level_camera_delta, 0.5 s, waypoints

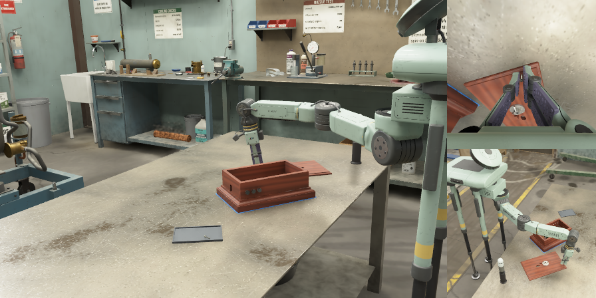R 131 562 1784, 18 98 -2, 13 0 99, 6. Base. Camera 1359, -1 27 96, 100 3 0

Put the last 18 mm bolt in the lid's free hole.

R500500500500500500515
